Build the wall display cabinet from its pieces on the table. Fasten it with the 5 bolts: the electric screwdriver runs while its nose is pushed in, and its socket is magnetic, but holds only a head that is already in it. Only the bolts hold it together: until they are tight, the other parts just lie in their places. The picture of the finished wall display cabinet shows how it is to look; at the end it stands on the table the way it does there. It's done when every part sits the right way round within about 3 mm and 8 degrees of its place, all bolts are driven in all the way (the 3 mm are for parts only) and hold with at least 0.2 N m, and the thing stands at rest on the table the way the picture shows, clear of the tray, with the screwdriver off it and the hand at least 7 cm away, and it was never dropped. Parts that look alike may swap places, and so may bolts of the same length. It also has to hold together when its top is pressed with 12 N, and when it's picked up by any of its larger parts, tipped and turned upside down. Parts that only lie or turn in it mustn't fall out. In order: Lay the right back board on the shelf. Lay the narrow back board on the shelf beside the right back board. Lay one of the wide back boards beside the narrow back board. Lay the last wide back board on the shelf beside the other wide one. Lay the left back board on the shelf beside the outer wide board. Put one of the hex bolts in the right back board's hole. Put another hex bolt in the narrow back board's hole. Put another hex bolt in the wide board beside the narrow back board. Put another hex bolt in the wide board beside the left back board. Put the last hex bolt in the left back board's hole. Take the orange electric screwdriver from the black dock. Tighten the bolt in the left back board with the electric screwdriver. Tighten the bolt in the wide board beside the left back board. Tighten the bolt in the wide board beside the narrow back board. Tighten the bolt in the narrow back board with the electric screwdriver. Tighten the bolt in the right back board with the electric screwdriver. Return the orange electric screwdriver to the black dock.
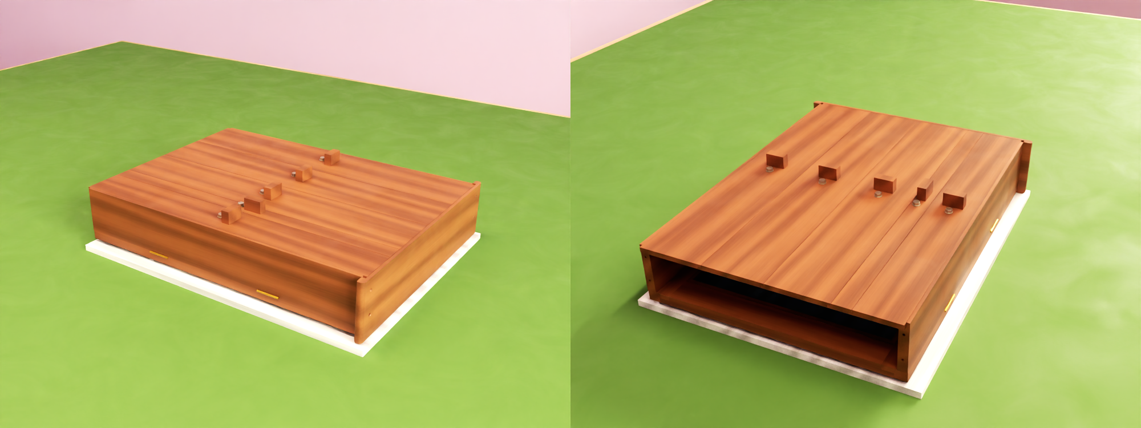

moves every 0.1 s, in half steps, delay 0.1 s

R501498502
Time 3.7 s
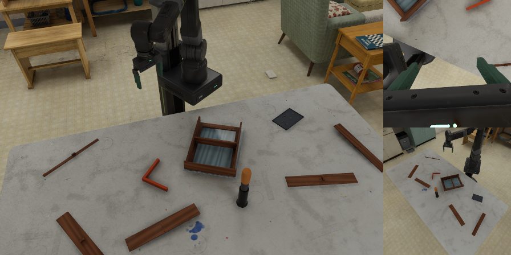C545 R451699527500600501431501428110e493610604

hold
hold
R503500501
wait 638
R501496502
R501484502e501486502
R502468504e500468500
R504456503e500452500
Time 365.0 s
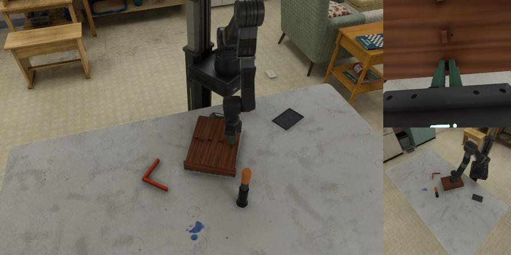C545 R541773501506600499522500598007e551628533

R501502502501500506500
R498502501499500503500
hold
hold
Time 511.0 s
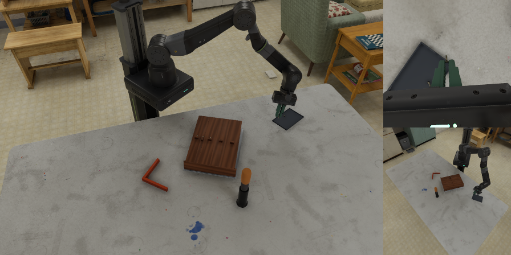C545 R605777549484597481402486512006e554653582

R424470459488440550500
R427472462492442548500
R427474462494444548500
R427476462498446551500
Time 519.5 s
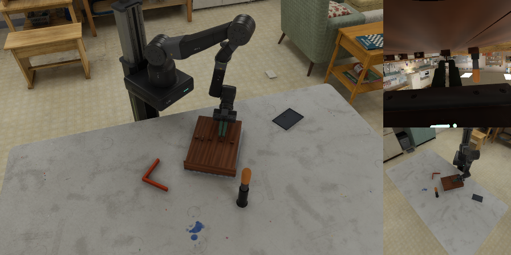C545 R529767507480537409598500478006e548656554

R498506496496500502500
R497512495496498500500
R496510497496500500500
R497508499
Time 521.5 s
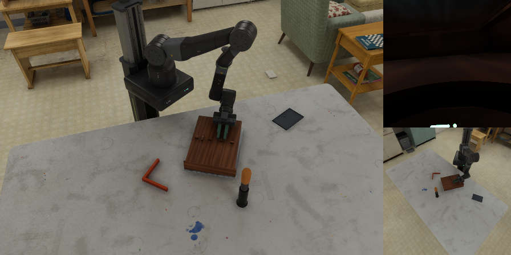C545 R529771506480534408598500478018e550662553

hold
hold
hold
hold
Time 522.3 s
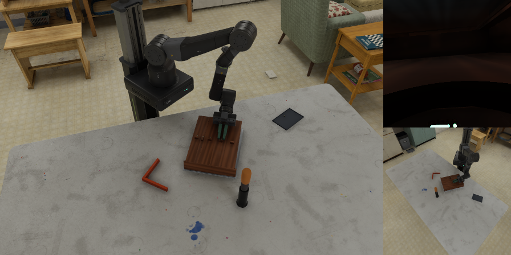C545 R529771506480534408598500478013e550662553

hold
hold
hold
hold
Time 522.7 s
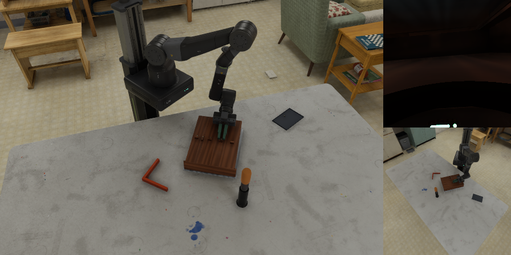C545 R529771506480534408598500478013e550662553

hold
hold
hold
hold
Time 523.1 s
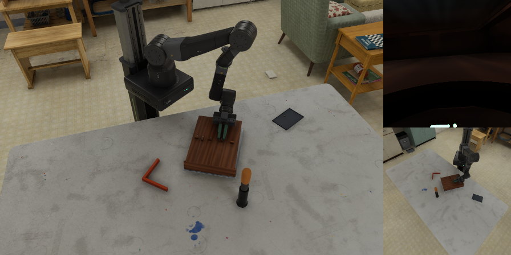C545 R529771506480534408598500478013e550662553

hold
hold
hold
hold
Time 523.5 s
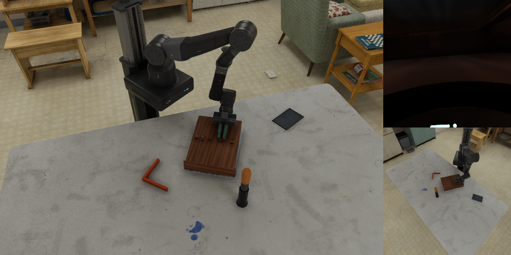C545 R529771506480534408598500478013e550662553

hold
hold
hold
hold
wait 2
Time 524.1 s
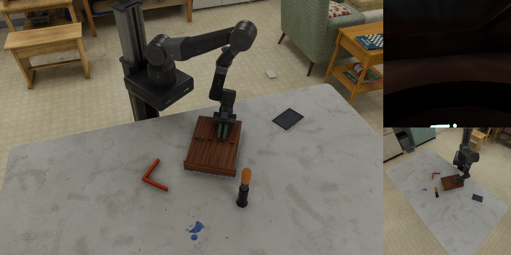C545 R529771506480534408598500478013e550662553

hold
hold
hold
hold
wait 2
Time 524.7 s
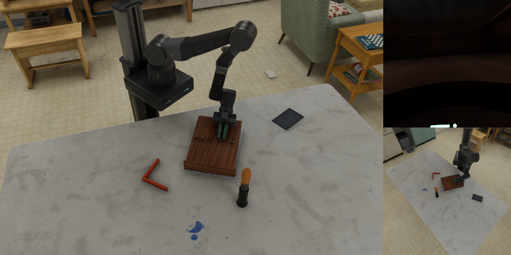C545 R529771506480534408598500478013e550662553

hold
hold
hold
hold
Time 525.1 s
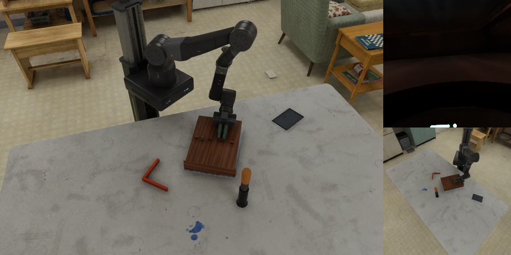C545 R529771506480534408598500478013e550662553

hold
hold
hold
hold
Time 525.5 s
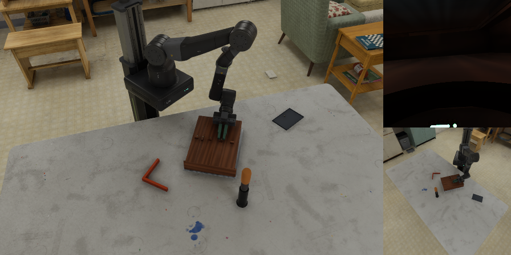C545 R529771506480534408598500478013e550662553

hold
hold
hold
hold
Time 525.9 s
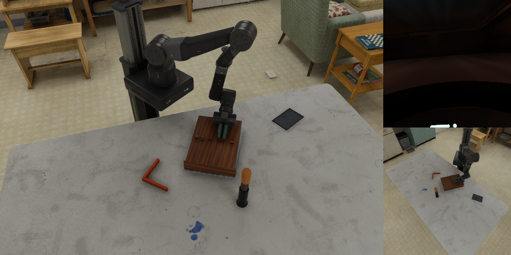C545 R529771506480534408598500478013e550662553

hold
hold
hold
hold
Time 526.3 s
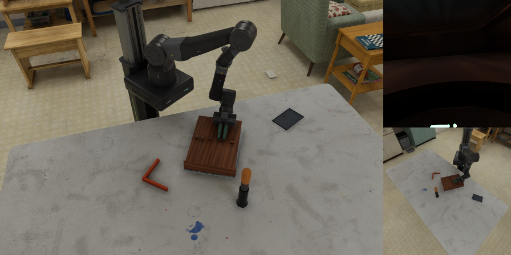C545 R529771506480534408598500478013e550662553

hold
hold
hold
hold
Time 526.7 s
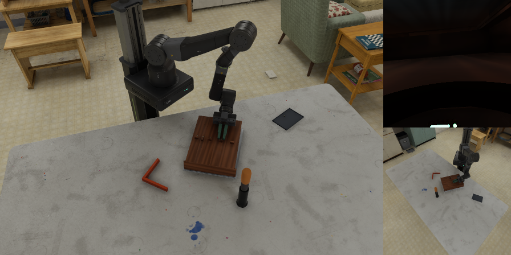C545 R529771506480534408598500478013e550662553

hold
hold
hold
hold
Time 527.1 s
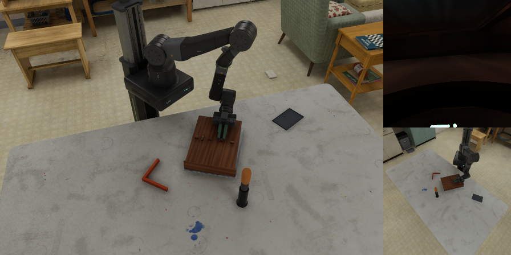C545 R529771506480534408598500478013e550662553

hold
hold
hold
hold
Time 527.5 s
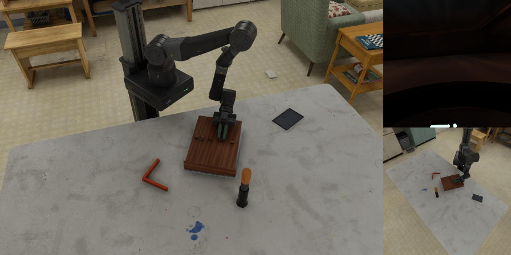C545 R529771506480534408598500478013e550662553

hold
hold
hold
hold
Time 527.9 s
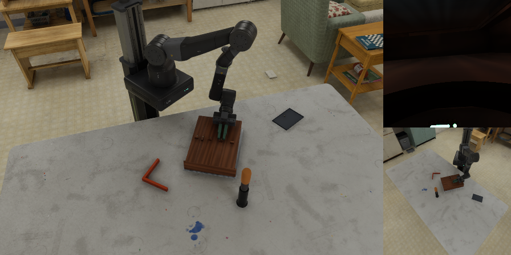C545 R529771506480534408598500478013e550662553

hold
hold
hold
hold
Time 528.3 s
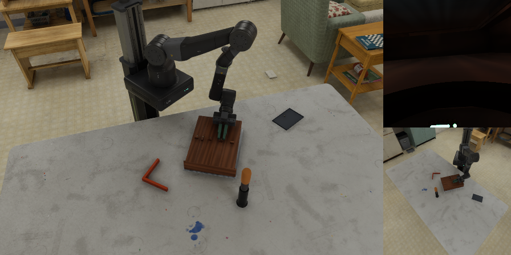C545 R529771506480534408598500478013e550662553

hold
hold
hold
hold
hold
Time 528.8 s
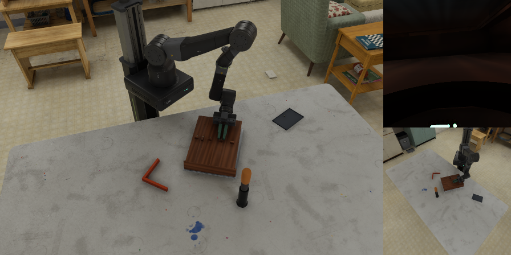C545 R529771506480534408598500478013e550662553

hold
hold
hold
hold
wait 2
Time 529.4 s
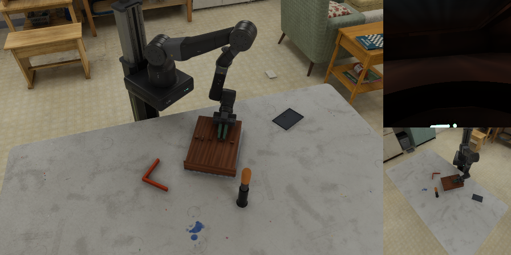C545 R529771506480534408598500478013e550662553

hold
hold
hold
hold
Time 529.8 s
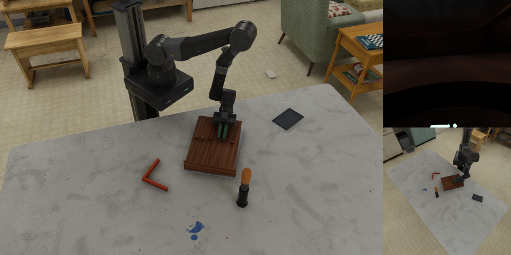C545 R529771506480534408598500478013e550662553

hold
hold
hold
hold
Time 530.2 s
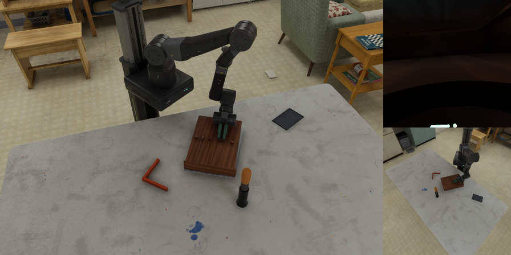C545 R529771506480534408598500478013e550662553

hold
hold
hold
hold
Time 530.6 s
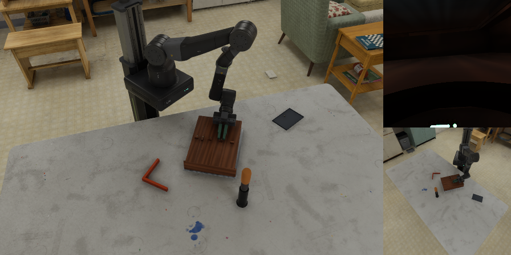C545 R529771506480534408598500478013e550662553

hold
hold
hold
R497496499
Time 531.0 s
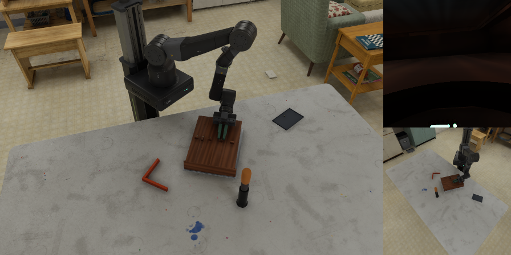C545 R529771506480534408598500478013e550662553

R498490501
R499480503
R502464508
R509452513501504502500
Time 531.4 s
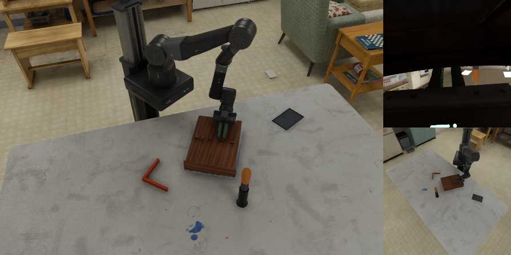C545 R529769506480534408598500478013e550660553

R526454522502510508500
R545462533506516511500
R563476541511522512500
R575490546516524512509
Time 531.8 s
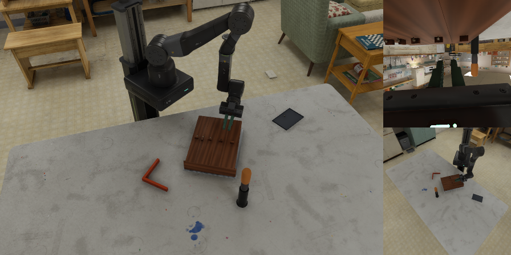C545 R537759512470535411595507470013e549650565

R583500548522524511500
R585504552527522508500
R584508555534520504500
R584512555538516500511
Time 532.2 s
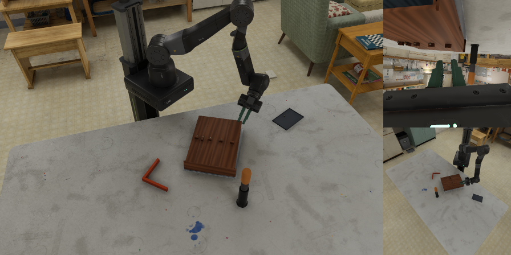C545 R555760523452547426588520457022e551648579

R587516556543512495500
R589518556547508490500
R590520554550502487500
R592524553550496482500
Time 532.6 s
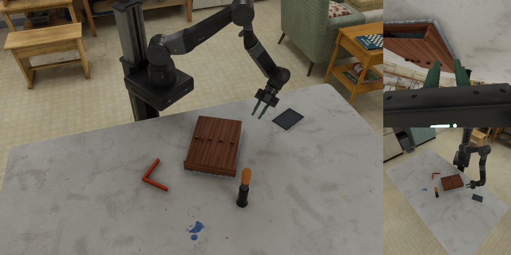C545 R575764535450570450585531459025e552649583

R592526553548492476500
R591526551548488472500
R591528551549482469500
R592532548547480465500
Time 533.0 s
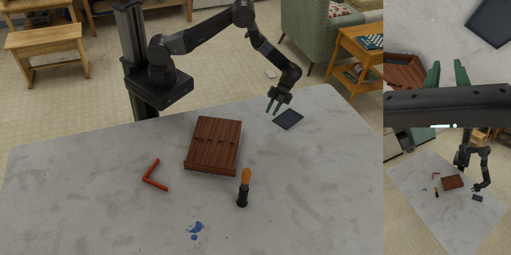C545 R596770547467592477593528477025e553651582

R588532546544480463500
R579532541537480464500
R558532532528482471500
R536532521516488480500
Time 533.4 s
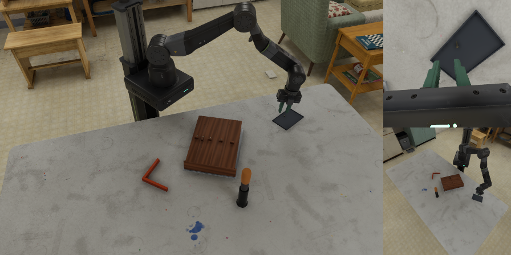C545 R615777557493600503600507498025e554655580

R515524510508496489500
R501514502
R496506497502500499500
hold
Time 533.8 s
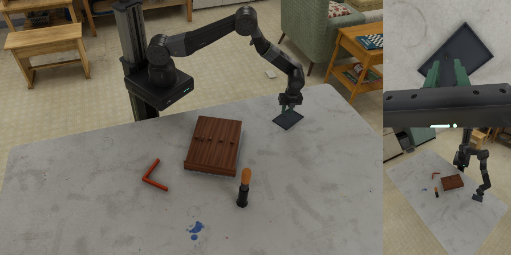C545 R619782560500600508600500501025e556659579

hold
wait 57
R498500501500500500487
R497510499500498500500
R497518499
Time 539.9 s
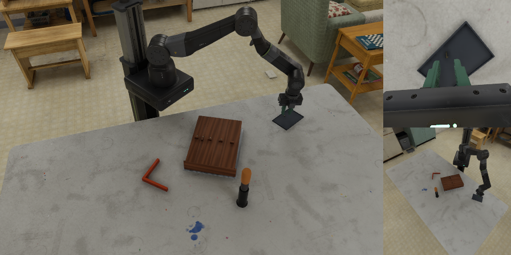C545 R619782559499600509600500501025e556660578

R497524499499498498500
R497524499
R497518499
R499510498
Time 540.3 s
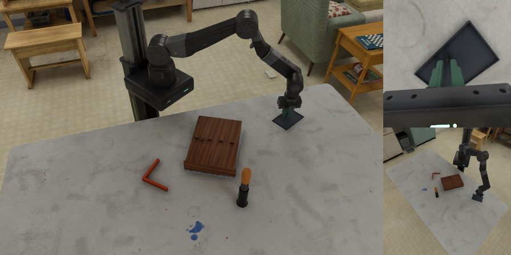C545 R619787559500600508600500503012e557663578

hold
hold
R498498501500500500488
hold
hold
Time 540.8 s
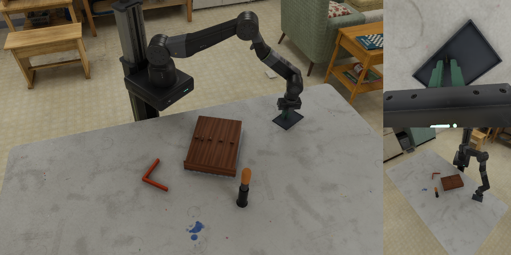C545 R619789559500600508600500503012e558664578

hold
hold
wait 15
R497494499
R497488499
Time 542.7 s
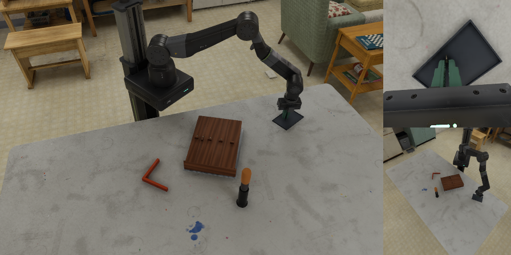C545 R619789559500600508600500503006e558664578

R495478498498500501500
R485462492494504506500
R470450482486508512500
R448448467476514522500
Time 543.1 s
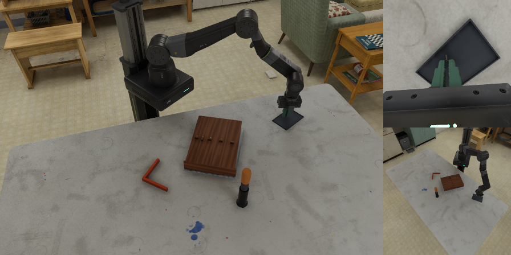C545 R618784558498600507600502502006e557661579

R428452455466518530500
R417456443458520532500
R409460437454520532500
R406460435450518529500
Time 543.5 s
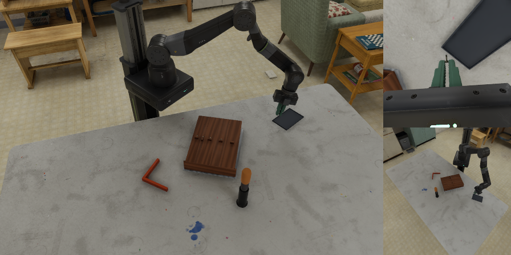C545 R604774549478596485597520487006e554653580

R403462434446514527500
R405466433446508522500
R405468433446504518500
R404470431447500511500
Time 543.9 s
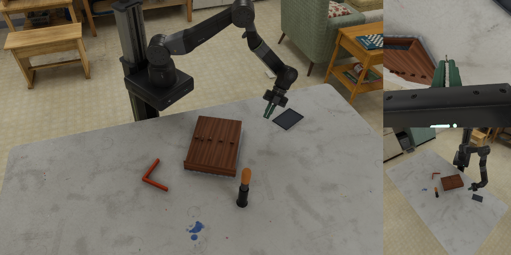C545 R584766534458579454590529467006e552650581

R407474432451494506500
R408478434455488501500
R410482435457484496500
R415488439464480492500
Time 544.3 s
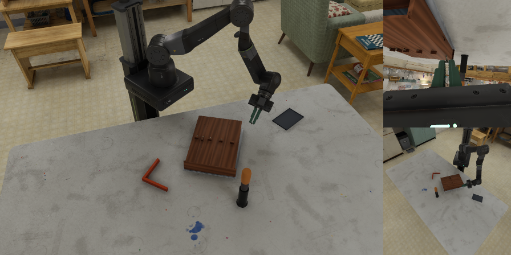C545 R566761521456557431589521461006e550648577

R421496442472478490500
R432506450480478488500
R446518463486482487500
R466530480493488490500
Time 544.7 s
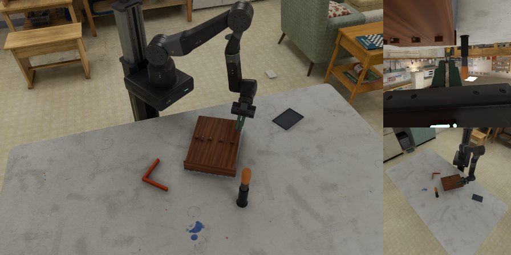C545 R547760507473539412596505473006e548648564

R484534491497494495500
R494526497
R496516497
hold
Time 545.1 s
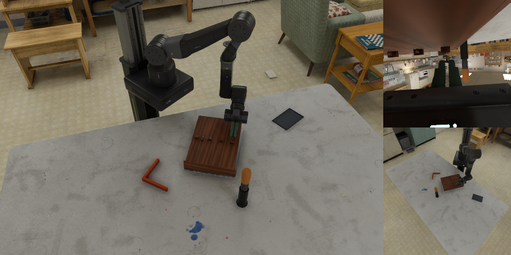C545 R542766504480537409598500478006e549655557

hold
hold
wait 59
R498502501498500501500
R497506499496500502500
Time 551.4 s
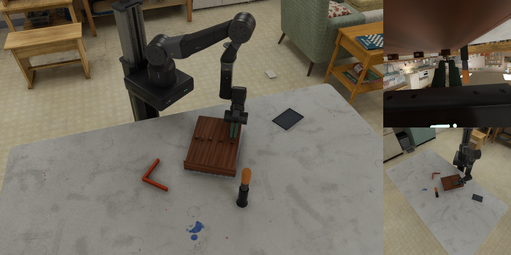C545 R542767504480537409598500478006e549655557

R498508496496498500500
R498510496
R496508497498500501500
R497506499
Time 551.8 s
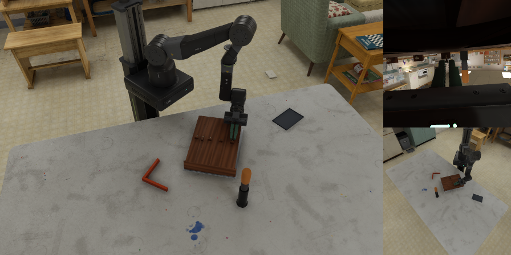C545 R542769503480535408598500479006e550659556

R498504501
R498502501
hold
hold
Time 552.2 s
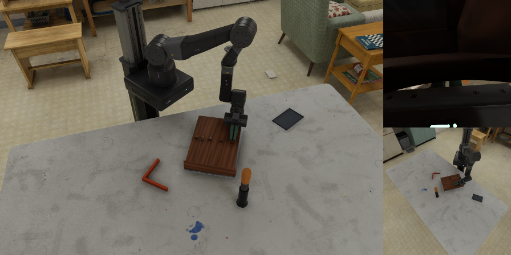C545 R542770503480534408598500479006e551660556

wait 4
R498500501
R498502501
R497502499
R497502499
R497502499500500500514
